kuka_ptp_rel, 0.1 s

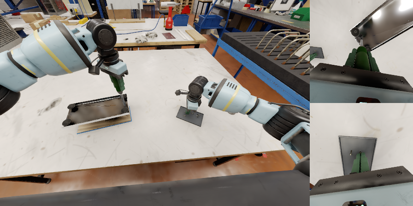R joints 91 38 -75 87 70 -87 150, 553 -236 16, 0 0 -100, 97 -25 0, 2. L joints 120 25 -83 80 90 -99 19, 577 130 223, 1 0 -100, 60 80 1, 31. Torso joints 394. Base. Camera 196 -6 534, 65 -5 -76, -8 -100 0

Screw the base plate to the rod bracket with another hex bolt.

R: PTP_REL {A1 0.16, A2 0.03, A3 0.11, A4 0.09, A5 0.12, A6 -0.24, A7 0.01}
R: GRIP(0.0)
L: PTP_REL {A1 0.04, A2 -0.05, A3 0.02, A4 -0.11, A5 0.02, A6 -0.04, A7 -0.06}
L: GRIP(1.0)
